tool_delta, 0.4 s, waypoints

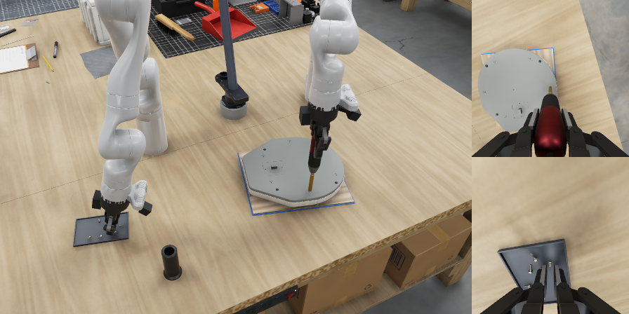R -341 948 759, -26 96 0, 0 0 -100, 10. L 214 754 873, 1 100 0, 7 0 -100, 34. Camera 1741, 0 67 74, 100 0 0

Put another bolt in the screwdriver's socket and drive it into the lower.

R501500502500500500490 L500500502500500500486
